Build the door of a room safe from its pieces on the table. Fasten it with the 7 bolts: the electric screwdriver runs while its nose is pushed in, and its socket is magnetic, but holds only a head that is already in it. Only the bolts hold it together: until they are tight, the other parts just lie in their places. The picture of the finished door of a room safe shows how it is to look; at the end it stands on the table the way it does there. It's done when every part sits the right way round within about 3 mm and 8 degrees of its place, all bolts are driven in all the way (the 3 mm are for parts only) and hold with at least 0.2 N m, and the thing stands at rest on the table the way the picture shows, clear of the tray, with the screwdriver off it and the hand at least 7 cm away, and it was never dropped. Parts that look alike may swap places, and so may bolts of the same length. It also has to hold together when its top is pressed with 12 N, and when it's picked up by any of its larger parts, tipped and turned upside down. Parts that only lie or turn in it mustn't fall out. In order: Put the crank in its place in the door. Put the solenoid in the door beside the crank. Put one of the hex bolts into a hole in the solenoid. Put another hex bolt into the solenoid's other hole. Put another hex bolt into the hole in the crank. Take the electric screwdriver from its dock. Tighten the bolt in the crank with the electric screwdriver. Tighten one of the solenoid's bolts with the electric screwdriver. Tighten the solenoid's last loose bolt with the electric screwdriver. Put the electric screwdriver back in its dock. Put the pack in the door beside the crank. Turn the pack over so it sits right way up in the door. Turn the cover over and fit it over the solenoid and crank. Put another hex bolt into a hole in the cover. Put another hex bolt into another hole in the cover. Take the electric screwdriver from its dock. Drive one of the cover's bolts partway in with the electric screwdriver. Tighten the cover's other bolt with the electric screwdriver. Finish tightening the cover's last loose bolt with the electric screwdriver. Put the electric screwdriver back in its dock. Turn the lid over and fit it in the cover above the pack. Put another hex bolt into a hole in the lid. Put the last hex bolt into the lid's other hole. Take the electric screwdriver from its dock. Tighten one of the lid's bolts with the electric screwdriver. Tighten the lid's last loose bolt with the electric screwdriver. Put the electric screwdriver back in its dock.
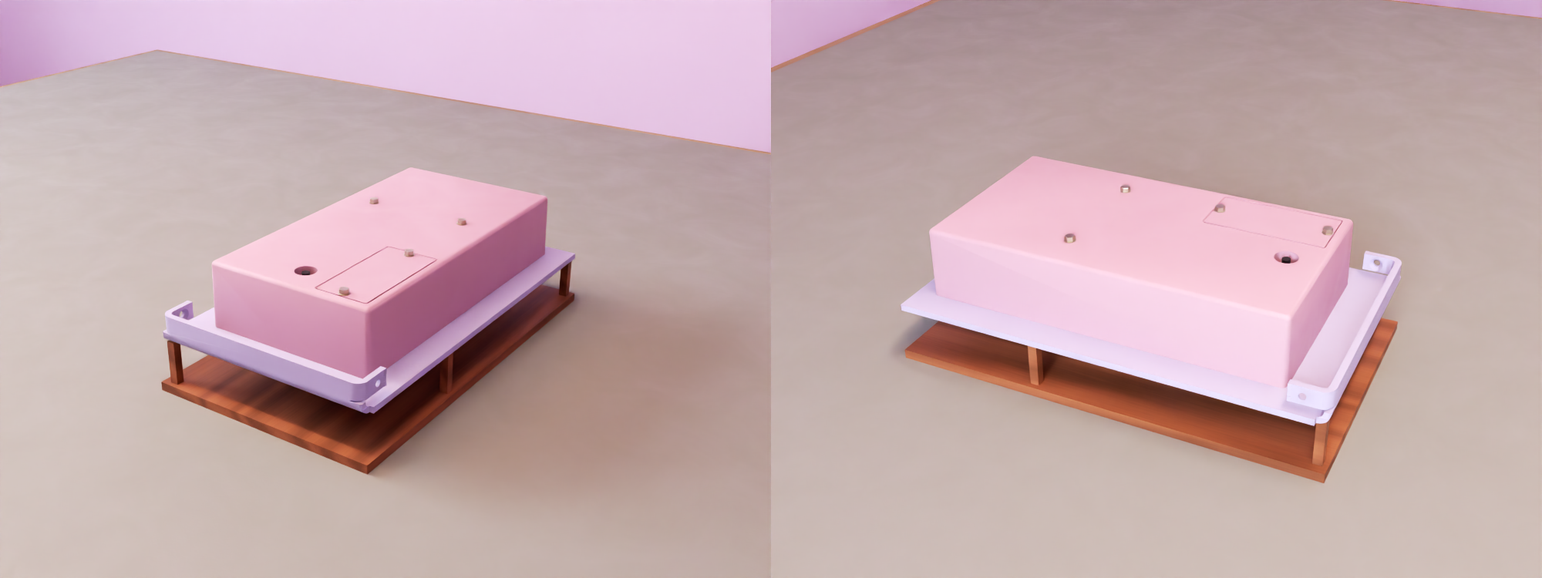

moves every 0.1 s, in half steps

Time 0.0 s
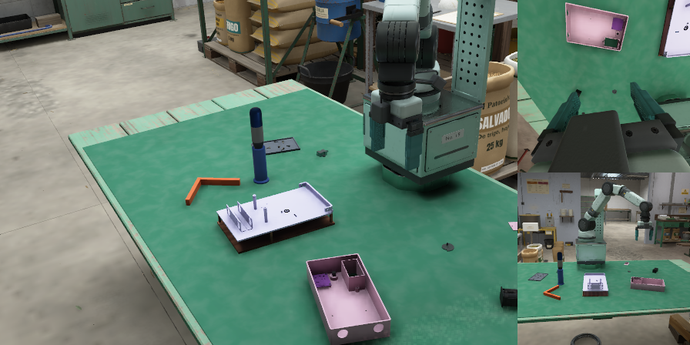C528 R557633518500600500453500588094e579544590

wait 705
R500498500
R500486500
R500472500
R514492512500492500500
R533526527500484500500
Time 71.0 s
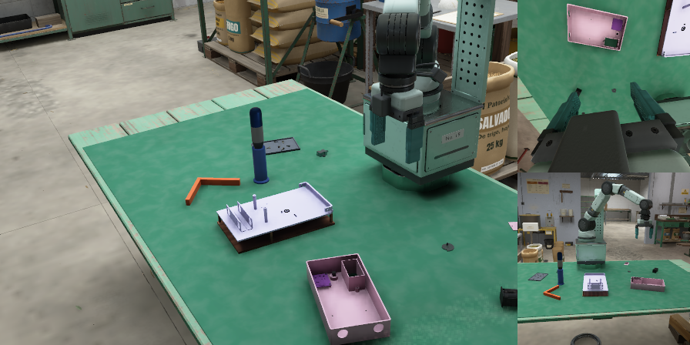C528 R558630519500600500451500587094e579542592

R545558535500478500500
R545572535500476500500
R549580536500476500500
R551582534500476500460
R549584534500476500460
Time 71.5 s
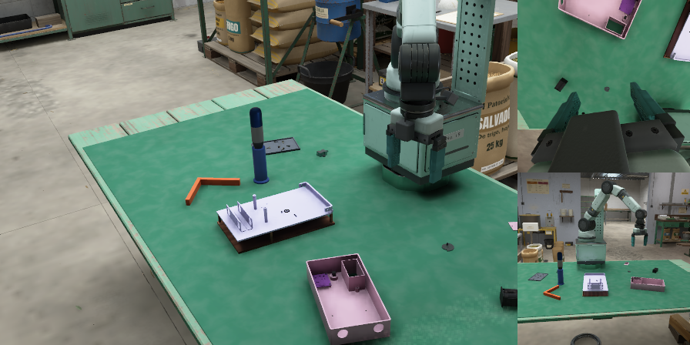C528 R571649528500600500434500575092e582542592

R547586536500476500460
R547584536500476500461
R547584536500476500500
R547584534500478500500
R549584534500476500500
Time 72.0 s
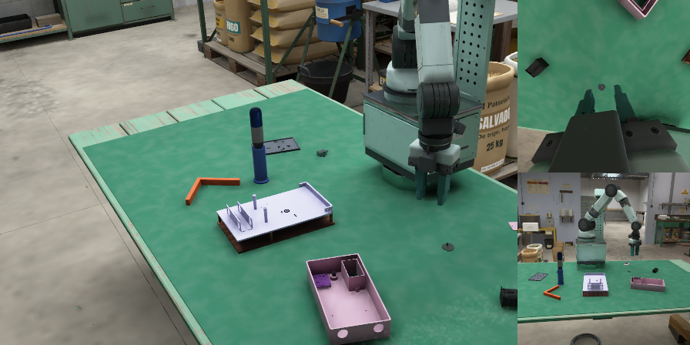C528 R584672537500600500419500559038e585547585

R547582536500476500500
R545578535500478500500
R542572531500480500500
R536566528500484500500
R524558520500488500500
